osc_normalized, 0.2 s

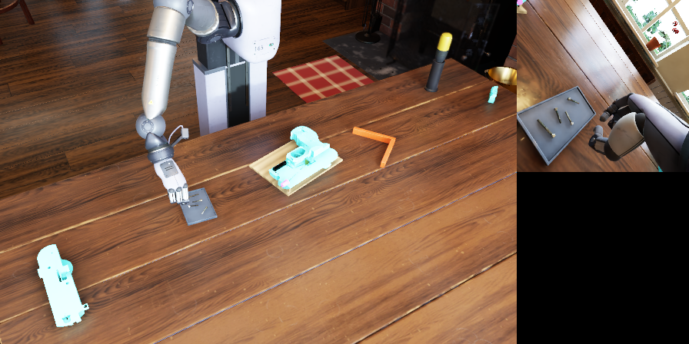R 461 -453 49, 0 0 -100, 100 2 0, 3, tips 14 28 91, 15 51 92, 6 36 62, -8 34 55. Base. Camera 1268 -709 884, -64 38 -67, 51 86 1

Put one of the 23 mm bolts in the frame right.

[-0.041, -0.009, -0.008, 0.005, 0.005, -0.219, 0.93, 0.000, 0.000, 0.000, 0.000, 0.000, 0.000, 0.000, 0.000, 0.000, 0.000, 0.000, 0.000, 0.000, 0.000, 0.000]
